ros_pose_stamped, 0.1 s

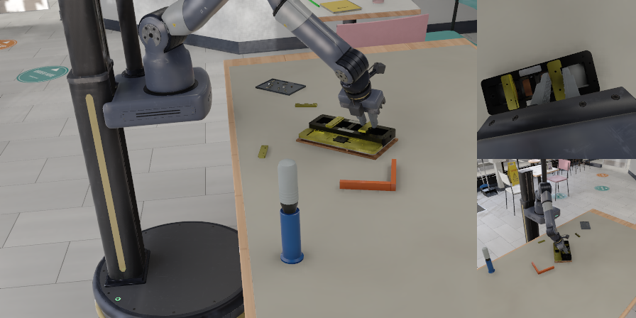R 606 -213 57, 30 39 -87, 77 -64 -2, 24. Base. Camera 230 -1797 763, 1 90 -44, 100 -5 -8
pose: {position: {x: 0.6062, y: -0.2134, z: 0.0572}, orientation: {x: -0.876, y: -0.409, z: -0.227, w: 0.118}}
gripper: {position: 0.0236}
base: {forward: 0.0000, left: 0.0000, turn_left: 0.000}

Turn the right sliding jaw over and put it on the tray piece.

pose: {position: {x: 0.6066, y: -0.2128, z: 0.0543}, orientation: {x: -0.876, y: -0.409, z: -0.227, w: 0.118}}
gripper: {position: 0.0000}
